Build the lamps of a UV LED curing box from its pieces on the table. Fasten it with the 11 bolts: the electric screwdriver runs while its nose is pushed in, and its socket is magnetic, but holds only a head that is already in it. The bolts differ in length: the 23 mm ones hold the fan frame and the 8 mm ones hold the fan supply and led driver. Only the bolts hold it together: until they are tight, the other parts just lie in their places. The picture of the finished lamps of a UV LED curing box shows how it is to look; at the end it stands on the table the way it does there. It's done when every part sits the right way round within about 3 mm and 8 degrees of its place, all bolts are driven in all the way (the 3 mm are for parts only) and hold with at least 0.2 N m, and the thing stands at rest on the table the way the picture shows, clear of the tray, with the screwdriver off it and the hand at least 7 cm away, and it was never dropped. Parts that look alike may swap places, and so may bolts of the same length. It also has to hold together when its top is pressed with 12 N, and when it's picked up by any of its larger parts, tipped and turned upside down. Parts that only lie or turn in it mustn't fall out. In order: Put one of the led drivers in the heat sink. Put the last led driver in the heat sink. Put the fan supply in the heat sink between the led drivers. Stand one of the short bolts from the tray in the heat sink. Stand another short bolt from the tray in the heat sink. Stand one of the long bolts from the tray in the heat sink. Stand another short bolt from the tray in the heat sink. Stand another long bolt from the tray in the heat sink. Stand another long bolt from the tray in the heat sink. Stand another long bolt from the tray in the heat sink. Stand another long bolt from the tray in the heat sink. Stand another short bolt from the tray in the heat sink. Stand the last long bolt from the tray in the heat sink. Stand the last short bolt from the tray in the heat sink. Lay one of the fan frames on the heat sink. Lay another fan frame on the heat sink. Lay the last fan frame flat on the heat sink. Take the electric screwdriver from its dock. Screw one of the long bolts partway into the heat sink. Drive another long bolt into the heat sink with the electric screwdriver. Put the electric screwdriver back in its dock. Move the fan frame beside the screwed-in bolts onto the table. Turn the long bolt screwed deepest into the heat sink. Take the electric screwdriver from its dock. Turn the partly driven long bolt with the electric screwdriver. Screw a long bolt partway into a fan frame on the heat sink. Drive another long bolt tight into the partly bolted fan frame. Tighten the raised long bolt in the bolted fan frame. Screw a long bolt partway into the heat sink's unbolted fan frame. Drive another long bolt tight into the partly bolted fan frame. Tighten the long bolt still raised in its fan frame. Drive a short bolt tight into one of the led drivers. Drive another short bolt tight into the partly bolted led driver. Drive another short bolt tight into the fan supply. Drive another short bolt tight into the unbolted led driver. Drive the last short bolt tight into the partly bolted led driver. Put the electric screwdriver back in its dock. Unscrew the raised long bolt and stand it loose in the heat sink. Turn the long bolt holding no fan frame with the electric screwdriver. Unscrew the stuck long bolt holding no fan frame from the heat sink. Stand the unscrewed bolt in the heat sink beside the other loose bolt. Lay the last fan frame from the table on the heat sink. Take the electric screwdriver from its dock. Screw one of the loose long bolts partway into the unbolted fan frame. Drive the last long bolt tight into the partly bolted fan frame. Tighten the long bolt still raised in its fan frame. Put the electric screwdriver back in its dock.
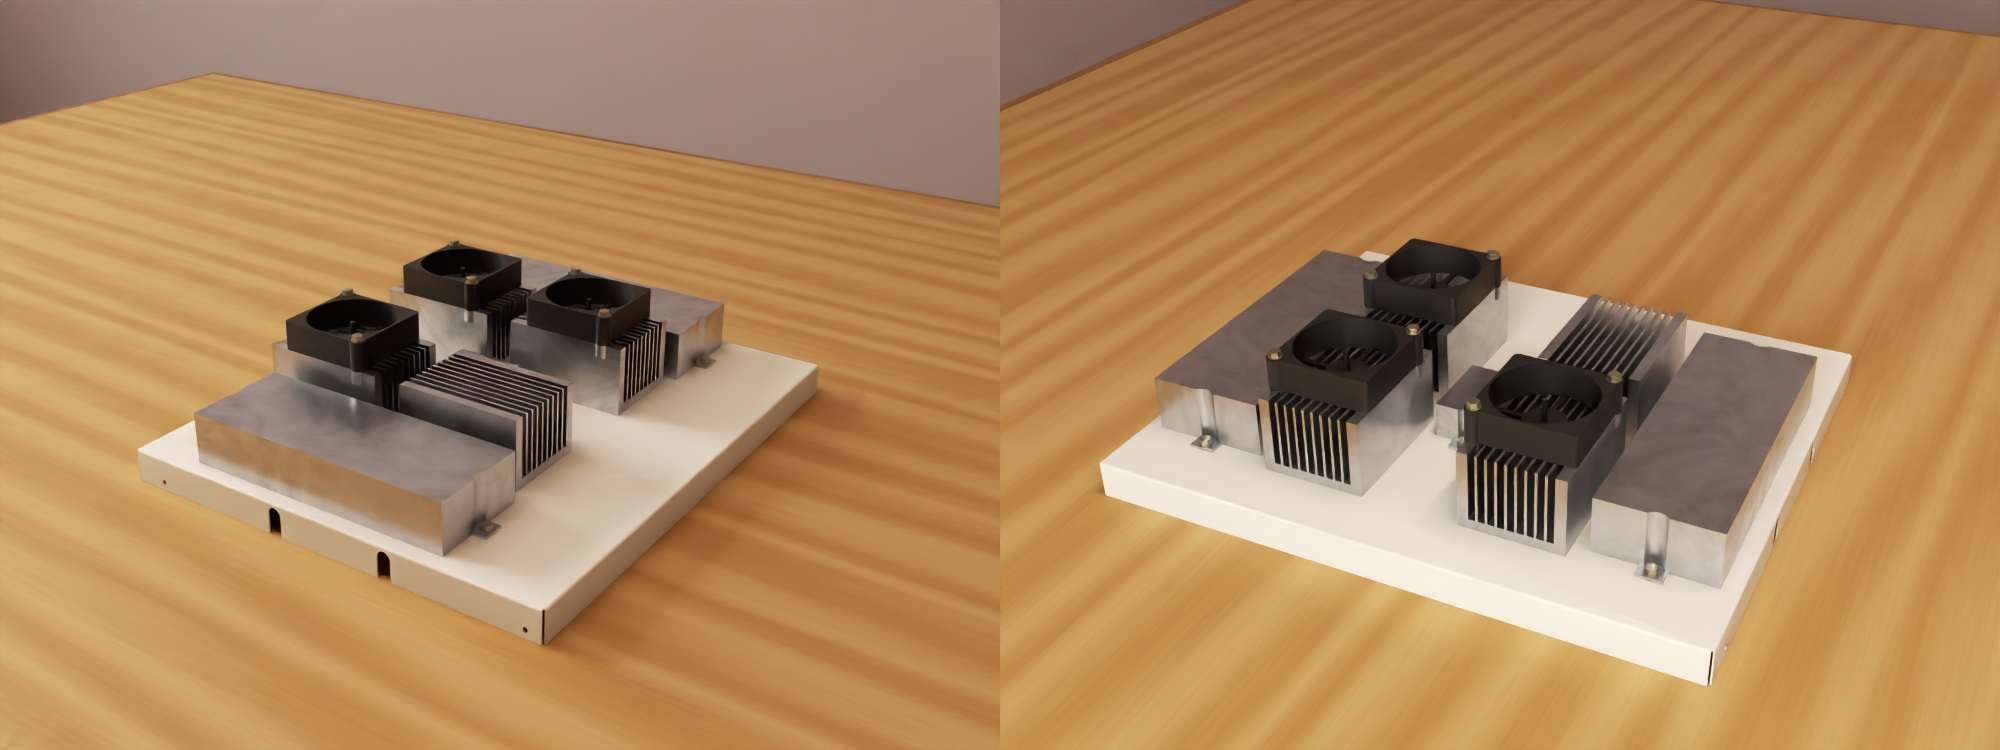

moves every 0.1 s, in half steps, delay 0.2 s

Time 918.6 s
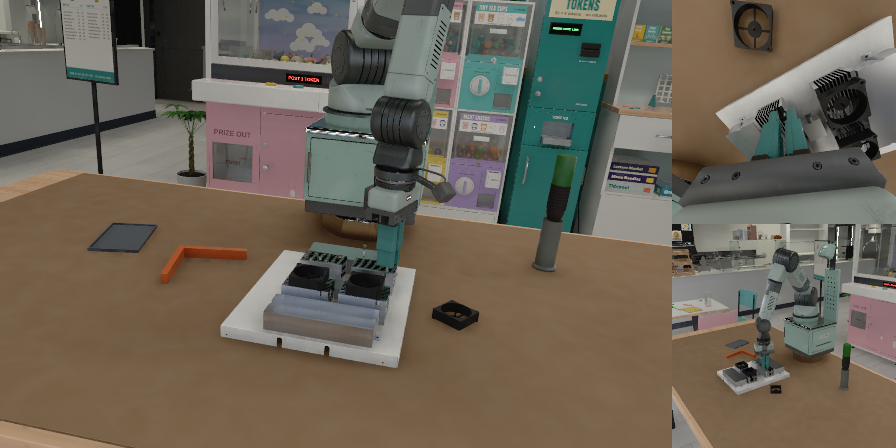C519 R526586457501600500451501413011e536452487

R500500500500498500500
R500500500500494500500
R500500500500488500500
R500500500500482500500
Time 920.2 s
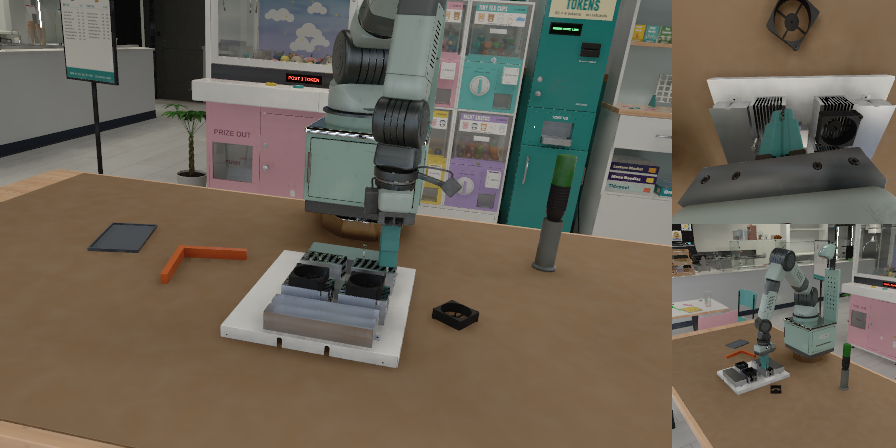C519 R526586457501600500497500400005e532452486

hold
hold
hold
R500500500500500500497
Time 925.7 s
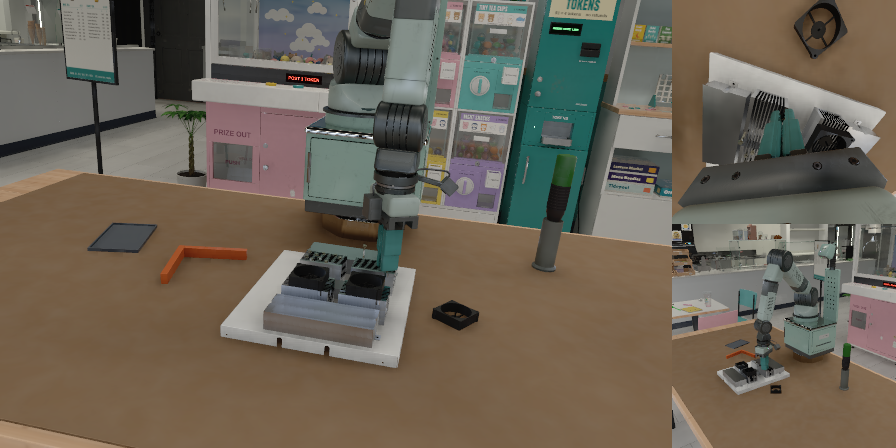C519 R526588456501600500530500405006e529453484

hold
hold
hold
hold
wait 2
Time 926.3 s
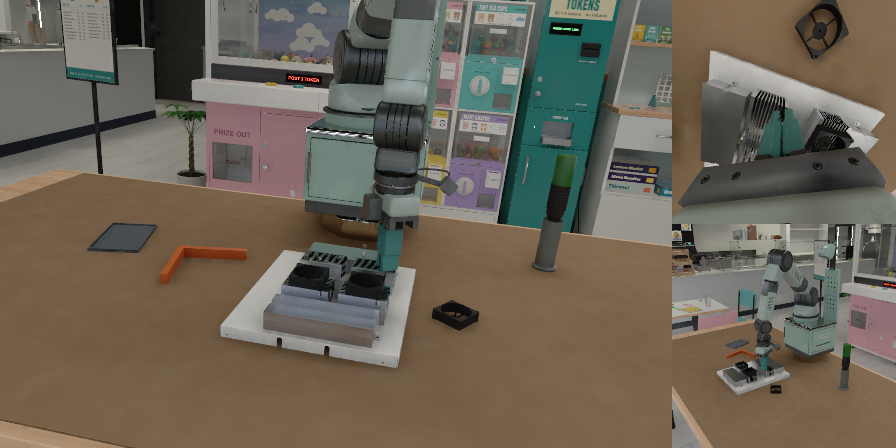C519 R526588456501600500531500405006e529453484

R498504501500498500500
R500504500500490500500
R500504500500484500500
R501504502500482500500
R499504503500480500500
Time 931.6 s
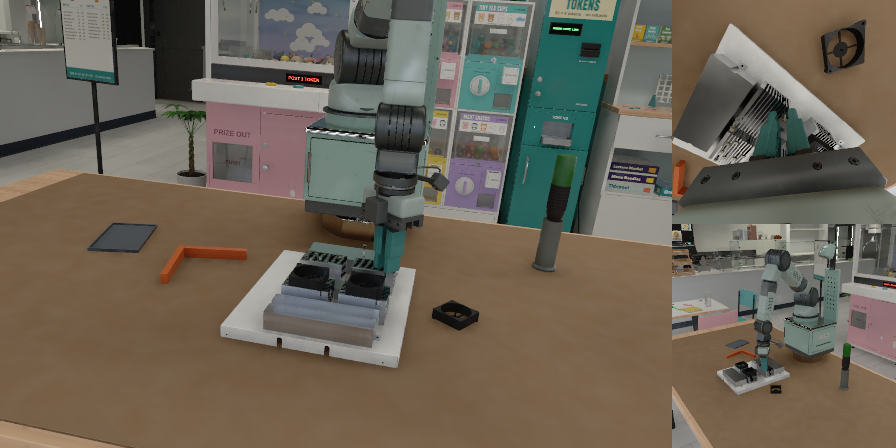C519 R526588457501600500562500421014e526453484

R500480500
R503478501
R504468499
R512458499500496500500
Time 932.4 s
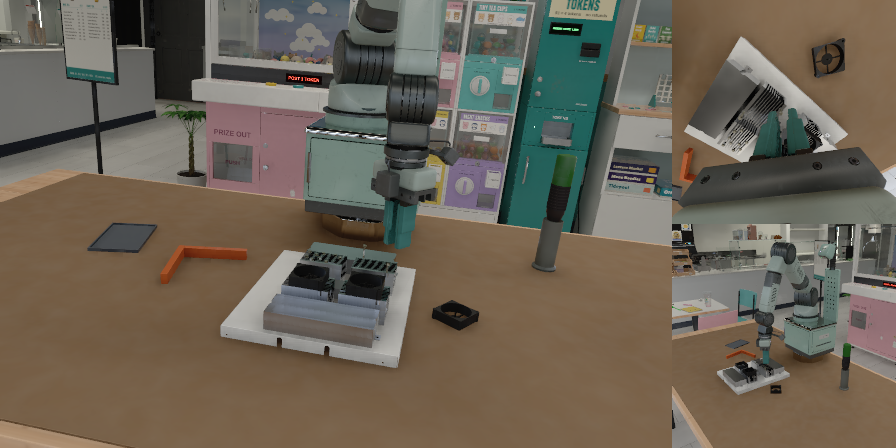C519 R533575457501600500568499426020e531443494

R602446522500464500500
R598450527500464500500
R599456532500464500500
R600458536500464500500
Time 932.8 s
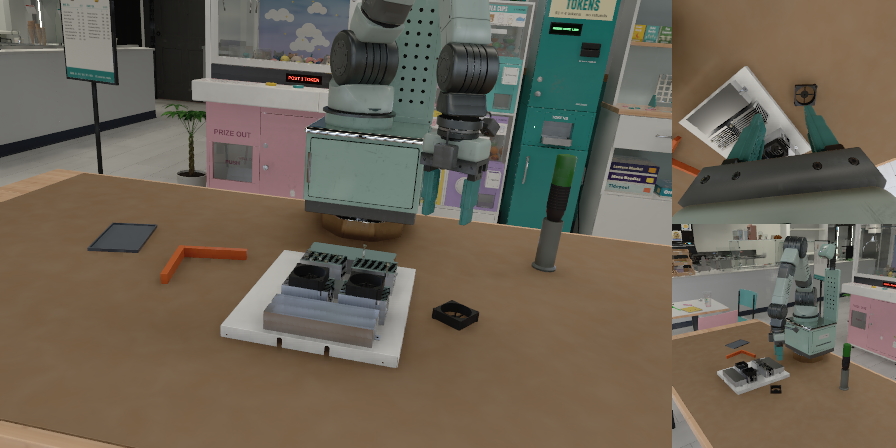C519 R553563461500600500584500446056e540437505

R599458542502464499500
R594456545502464499500
R591458552500464500500
R592458556500464500500
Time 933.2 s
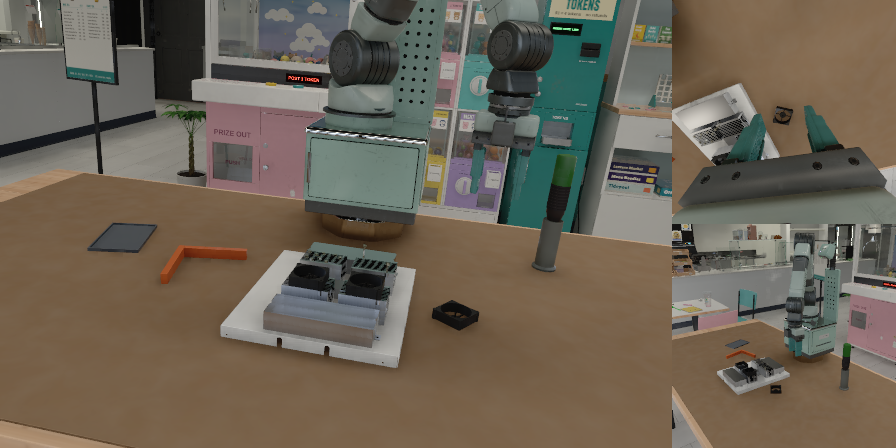C519 R573554470500600501595500469056e545434514

R588462561500464500500
R586462565500462500500
R580466571500464500500
R577466578502464499500
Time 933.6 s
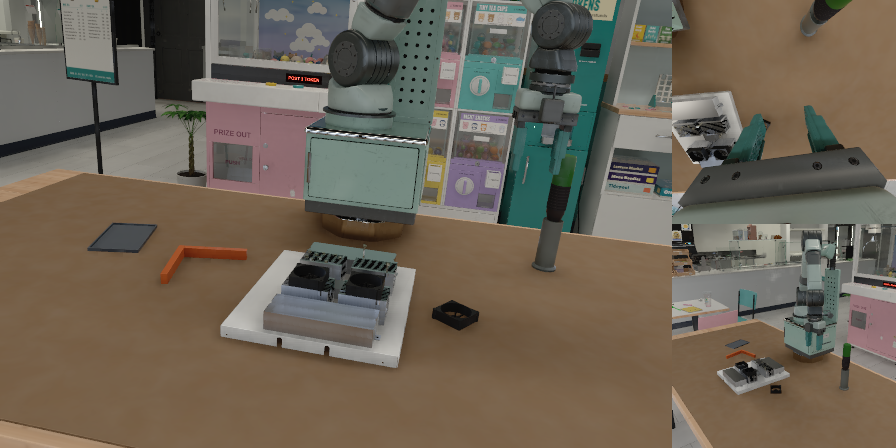C519 R591546482500600500600500495056e549431522

R571470582502464499500
R561474582500464500500
R557482580499468498500
R549496568500474500500
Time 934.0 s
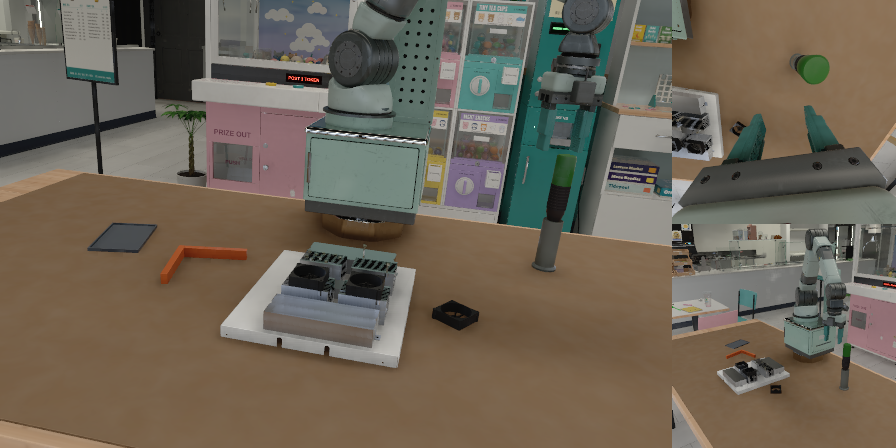C519 R606540499500600500598500521056e551430529

R530516545500484500500
R515530521500492500500
R503522505
hold
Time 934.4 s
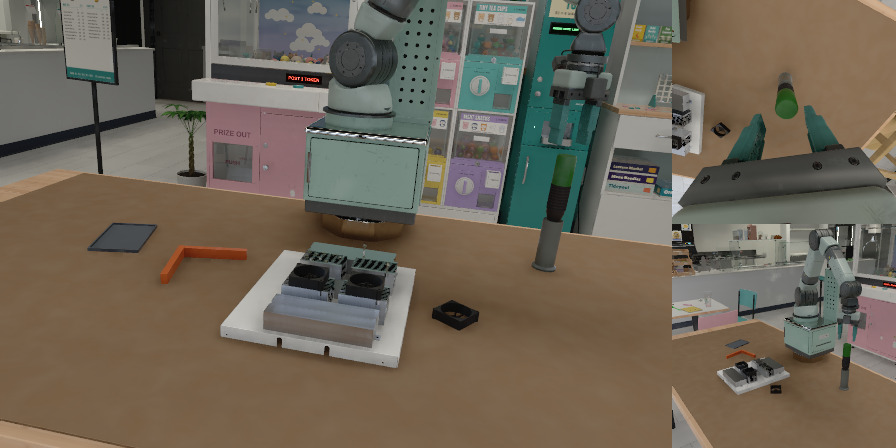C519 R613542509500600500594500534056e555431532

R500500500502500499500
hold
hold
hold
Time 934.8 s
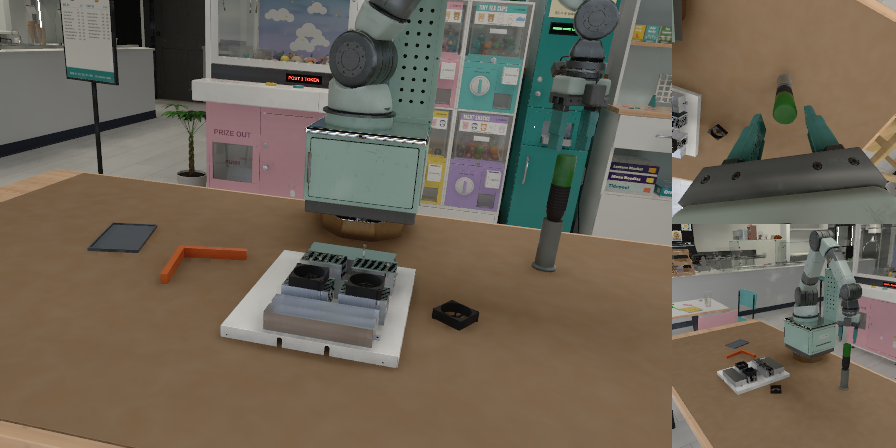C519 R613543509500600500594500534056e555431531

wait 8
R500502500
R501516502
R501534502
R501552502
R500560500
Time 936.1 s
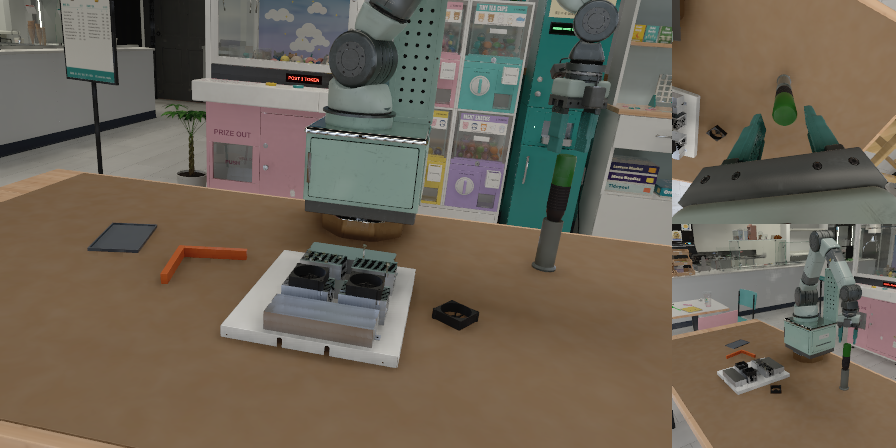C519 R613546509500600500594500534056e557432530

R500566500
R500564500
R500556500
R502540499
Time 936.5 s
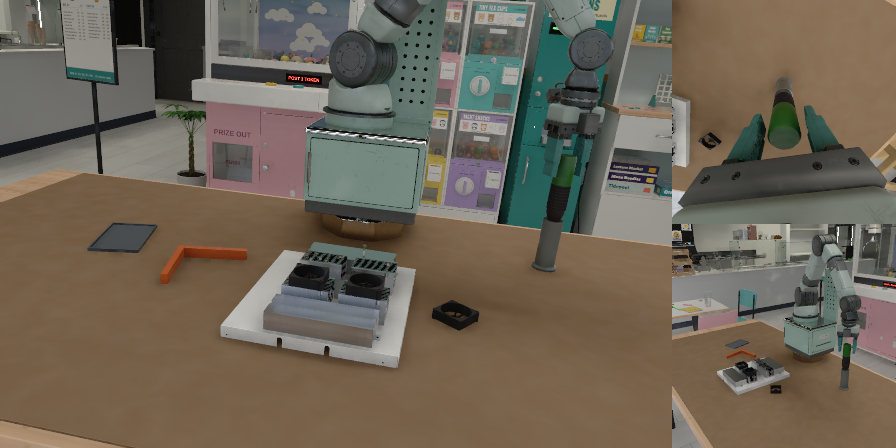C519 R613559509500600501594500534056e564438527

R502522499
R501508502
hold
hold
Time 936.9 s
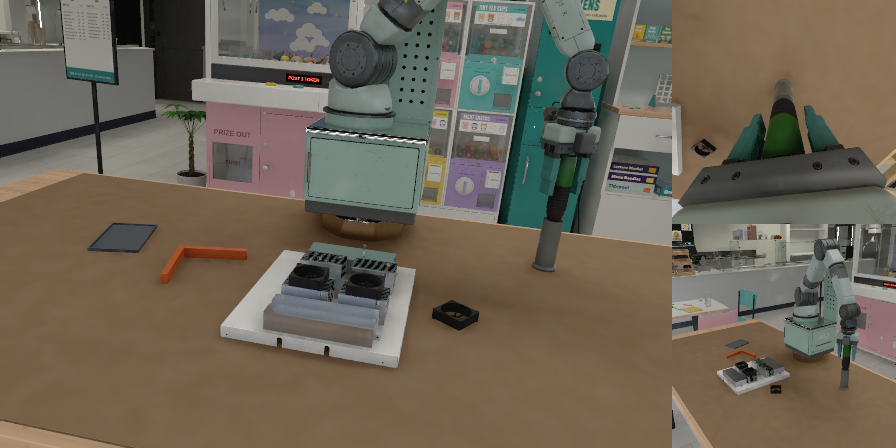C519 R614565509500600500594500534056e567441526

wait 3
R500504500
R499508498
R501508497
R502508499
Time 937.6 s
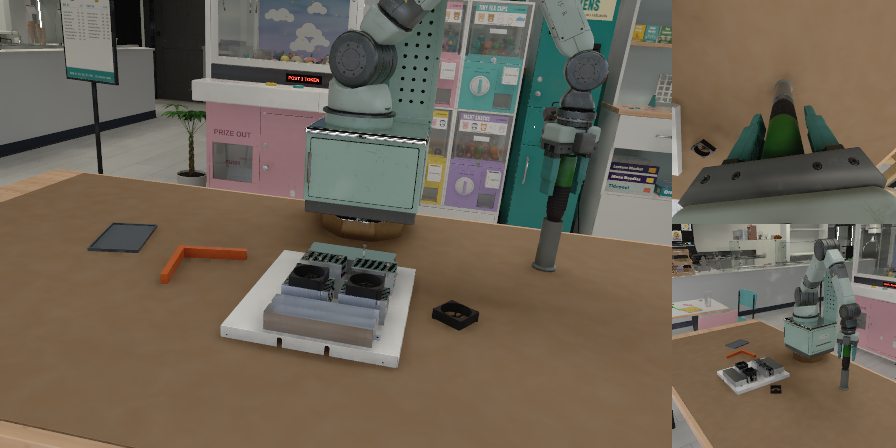C519 R614565509500600500594500534056e568441525

R500508500
R498508501
R500508500
R500500500
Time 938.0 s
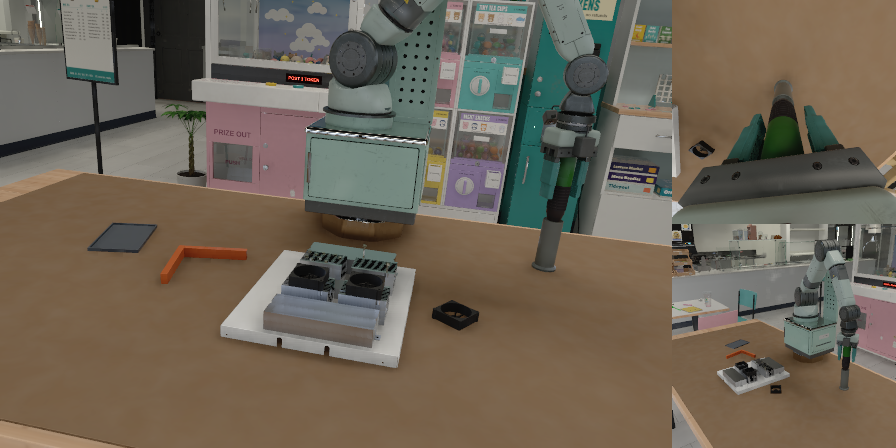C519 R614567509500600500594500534056e569442525

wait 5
R500500500500500500460
R500500500500500500460
R500500500498500501460
R500500500498500501460
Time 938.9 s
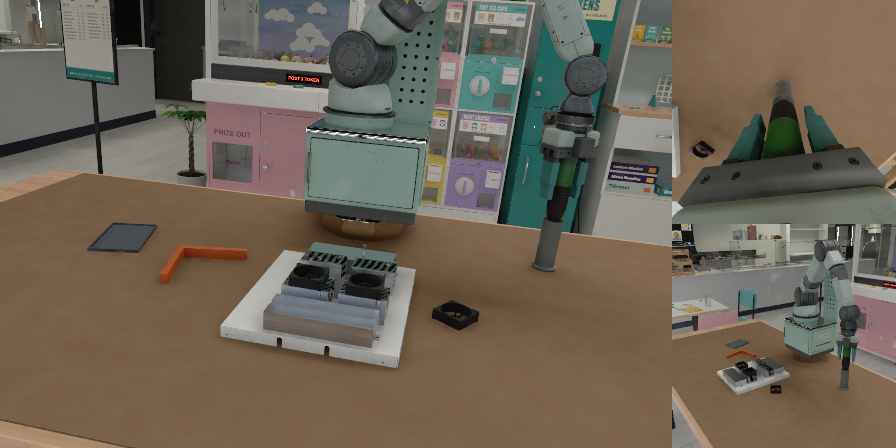C519 R614567509500600500594500534052e569442525

R500500500500500500463
hold
hold
hold
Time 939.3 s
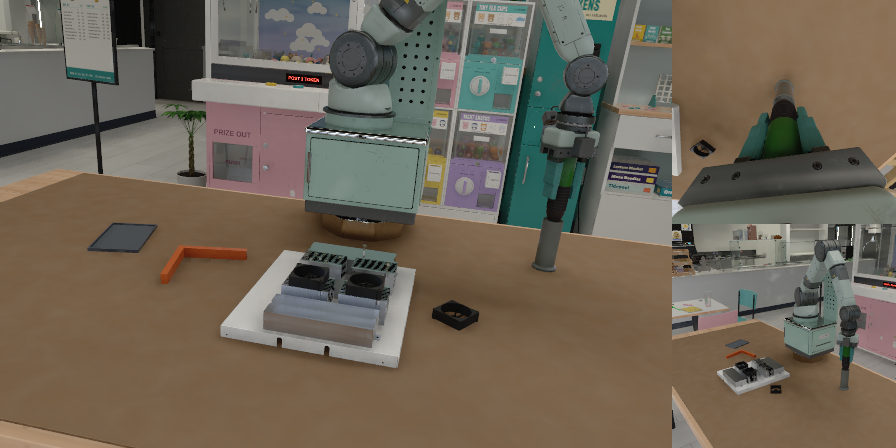C519 R613567509500600500594500534037e569442525

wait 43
R500486500
R500464500
R500434500
R502410499
R502396499
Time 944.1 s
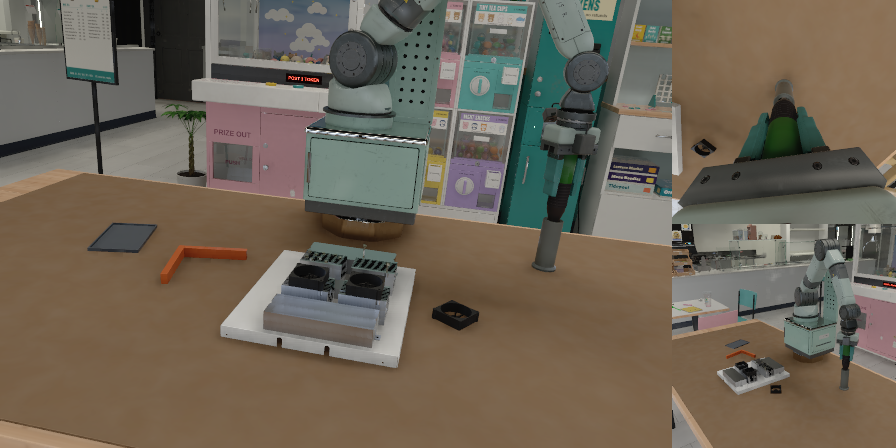C519 R613562509500600500594500534037e565439527

R499394498
R489406483500512500500
R475422459500530500500
R458450434500548500500
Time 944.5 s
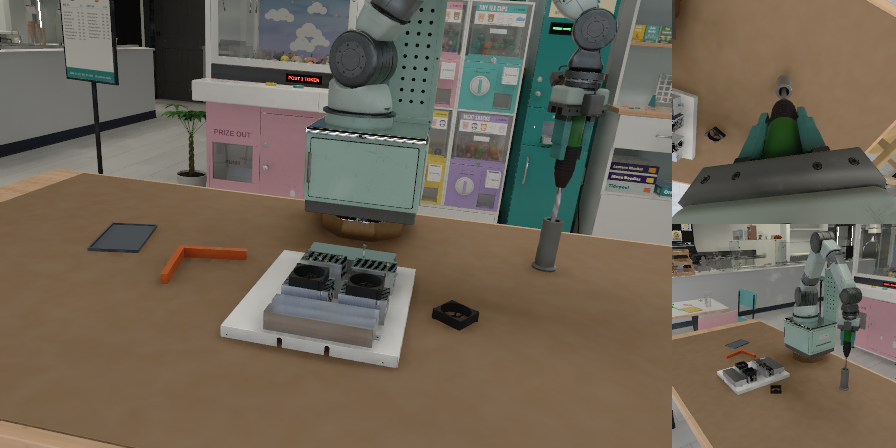C519 R613542509500600500594500534037e554430532

R445470419500562500500
R434484417500568500500
R428490419500570500500
R422492425500572500500
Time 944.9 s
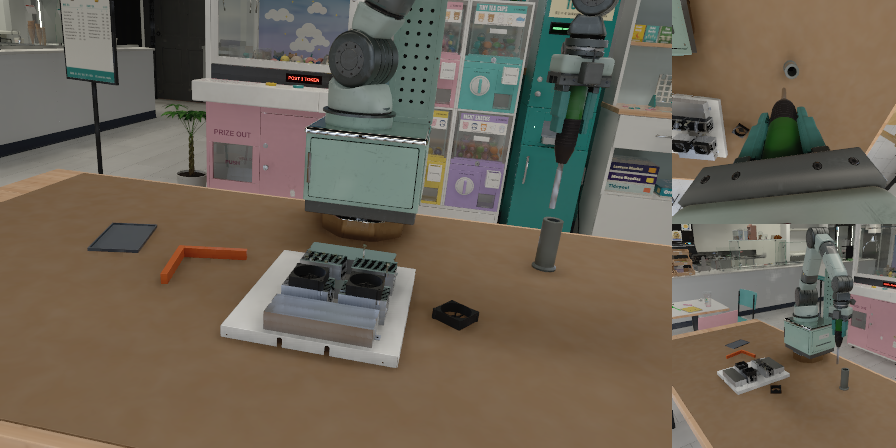C519 R604533495500600500600500498037e547427531

R421494430500572500500
R416498434498570501500
R413500436498572501500
R408500439500572500500
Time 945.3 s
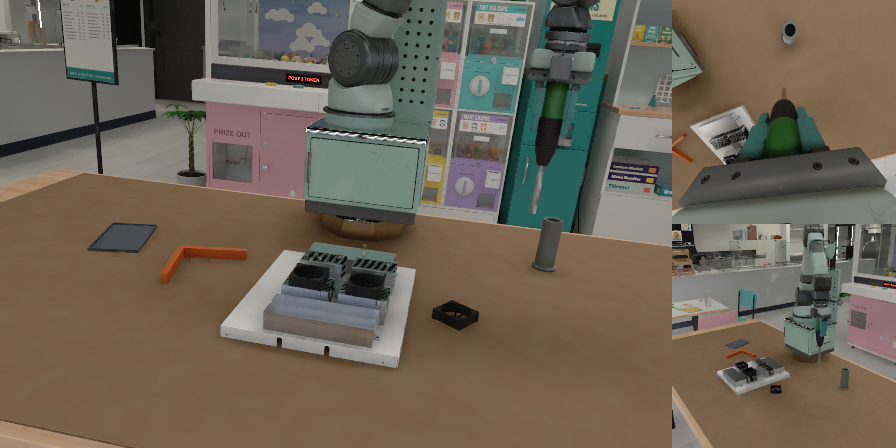C519 R588532480501600500586500450037e542426529

R410500446500572500500
R402504448501572502500
R400506452500574500500
R398506461498572501500
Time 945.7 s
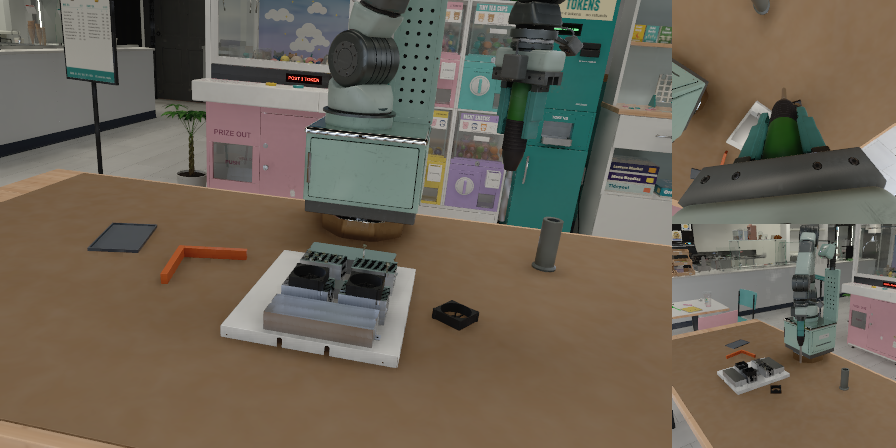C519 R569532468500600500550500413037e538426526

R401506468498572501500
R398510475501572502500
R396514479500572500500
R402520484500566500500
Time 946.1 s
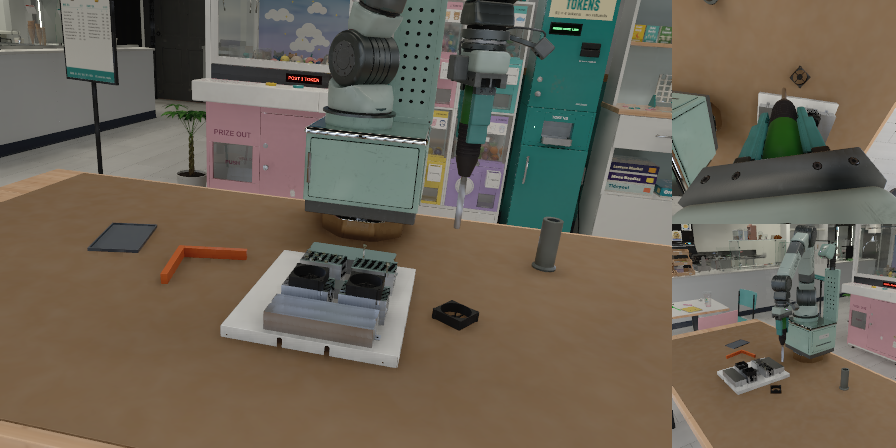C519 R548534460500600500499500400037e534426523

R417522491500558500500
R439524496501542502500
R463526499498526501500
R484522499498512501500
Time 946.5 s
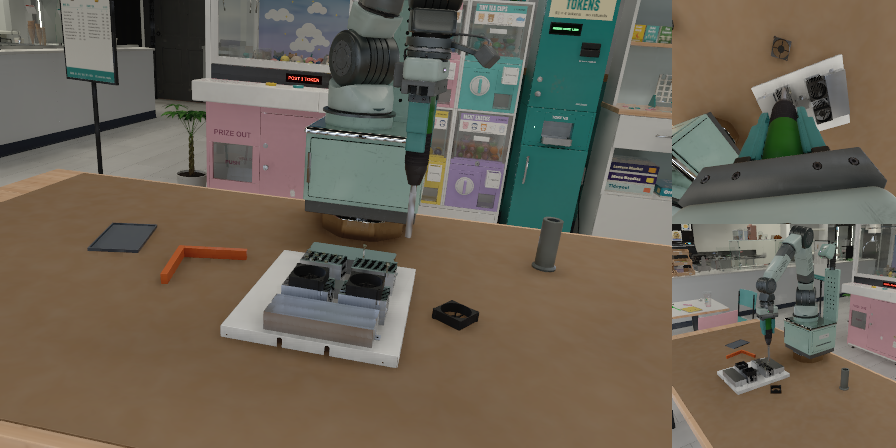C519 R529539457501600500455501411037e532427518

R494512499500504500500
R500506500
R500504500
R502504499
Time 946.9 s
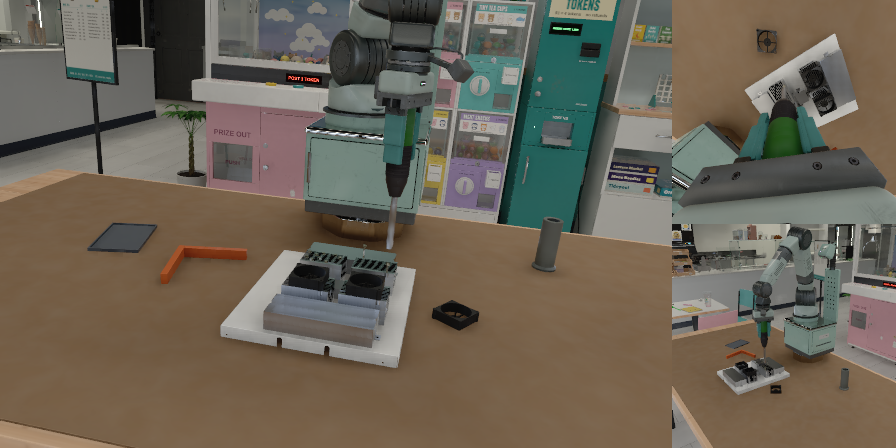C519 R526543457500600500448500415037e532429516

R502504499
hold
hold
hold
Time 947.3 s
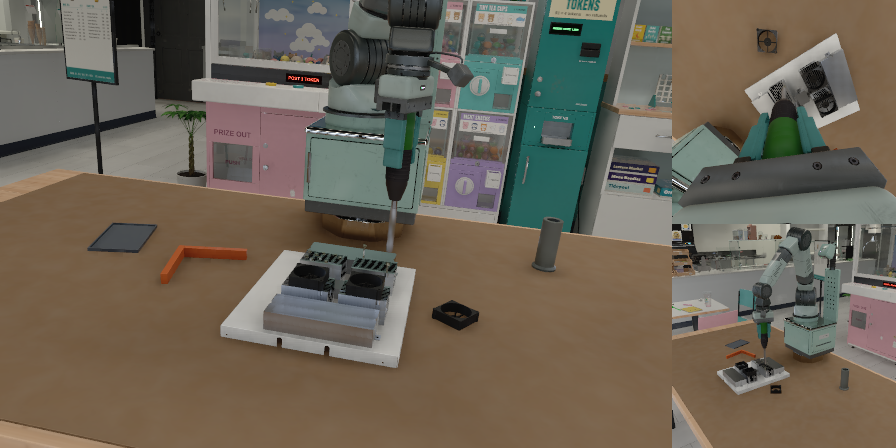C519 R526545457500600500448500415037e533429515

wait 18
R500502500
R498506501
R497508499
R499508498
R500508500
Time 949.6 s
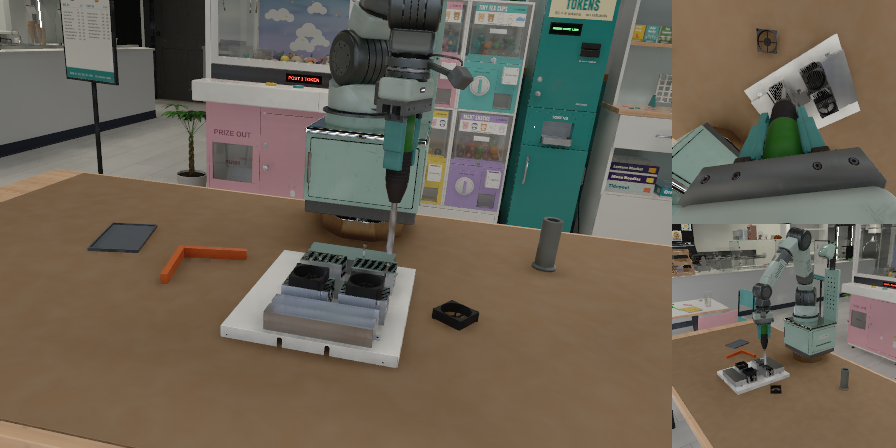C519 R526546457500600500448500415037e533430514

R500510500
R500510500
R500508500
R500506500
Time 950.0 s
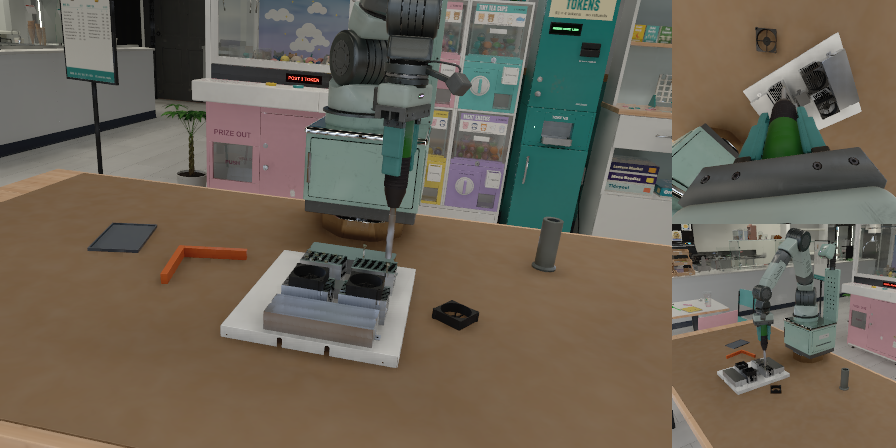C519 R526548457500600500448500415037e533431512

R500506500
R500504500
R500498500
hold
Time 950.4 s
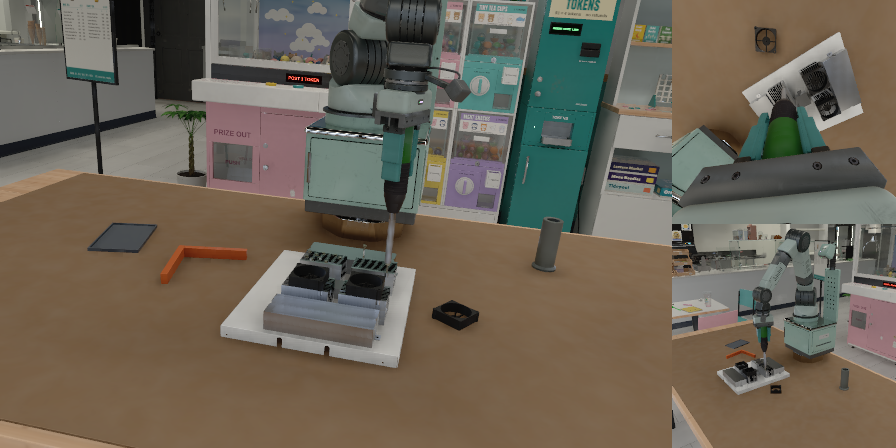C519 R526549457500600500448500415037e533431512

hold
hold
R500498500
hold
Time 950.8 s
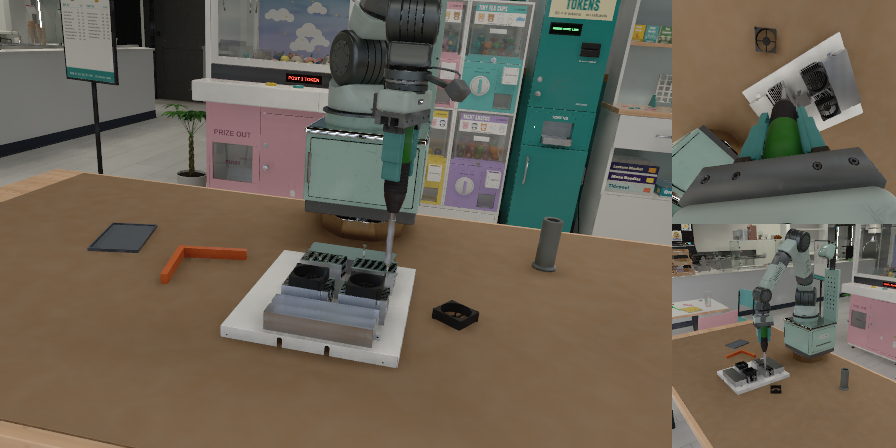C519 R526549457500600500448500415037e533431512

hold
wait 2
R500500500
R499500498
hold
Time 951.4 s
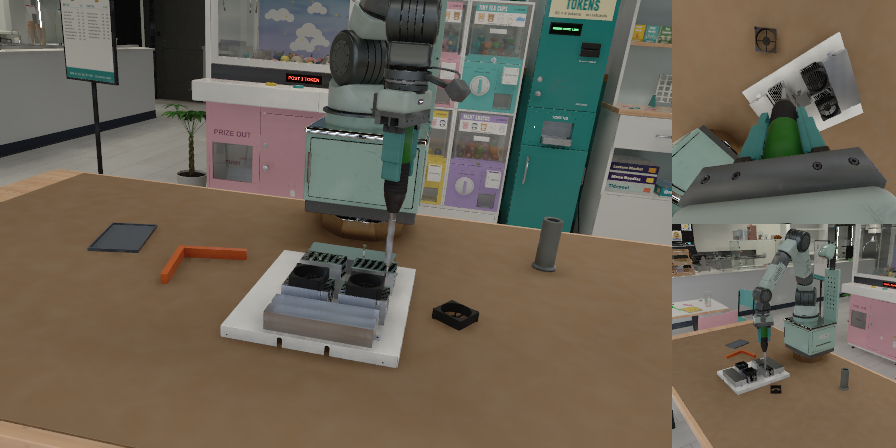C519 R526549457500600500448500415037e533431512

R498500497
R499500498
hold
R501500502
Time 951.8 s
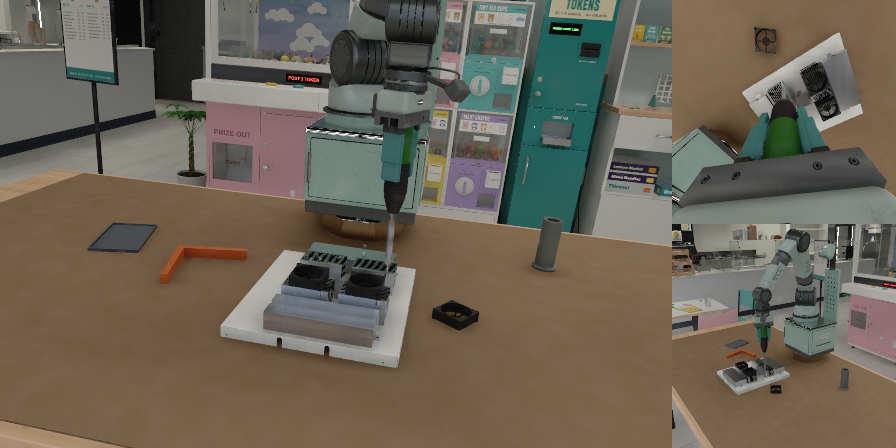C519 R526550456501600500448501415037e533431511

hold
hold
R499500503
hold
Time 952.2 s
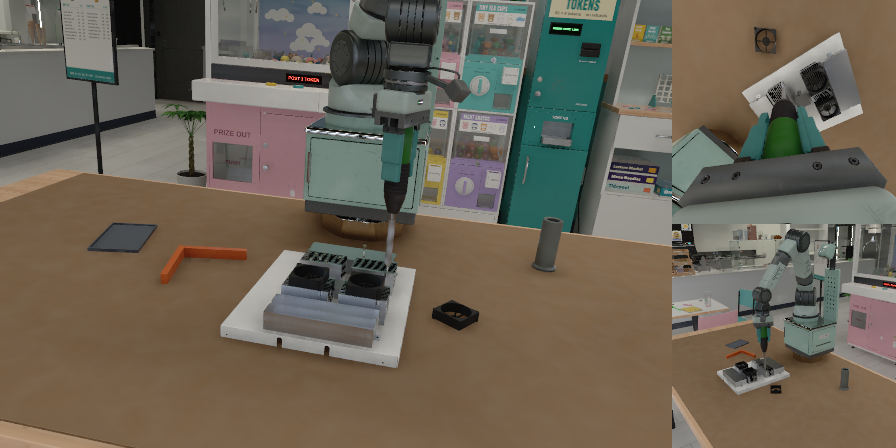C519 R526550456500600500448500415037e533431512

hold
R500500500
hold
hold
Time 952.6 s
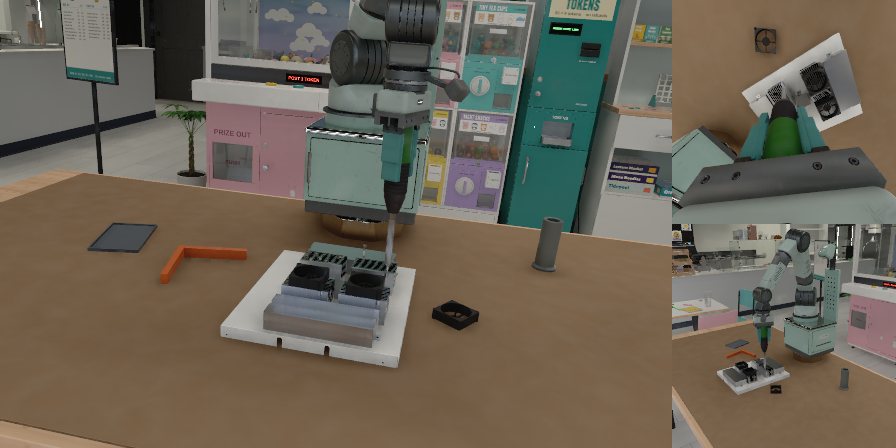C519 R526550457501600499448500415037e533431512

hold
hold
hold
R500500500501496502500
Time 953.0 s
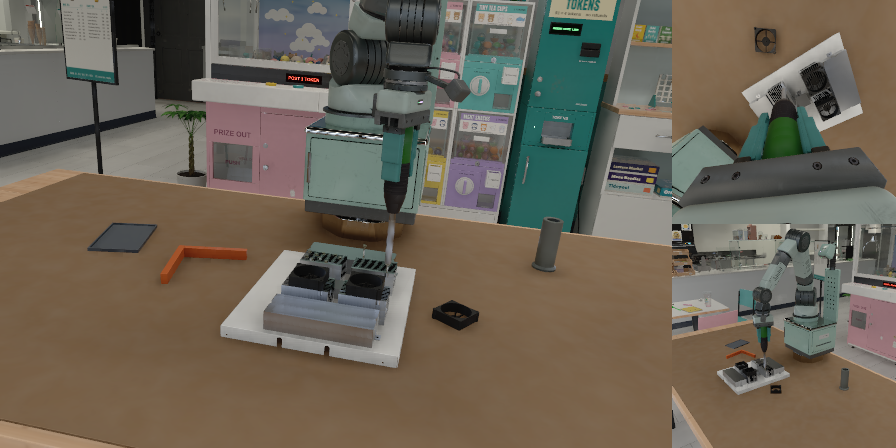C519 R526549457501600500448500415037e533431512

R500500500501492502500
R500500500501484502500
R498498501500480500500
R498500501500472500500
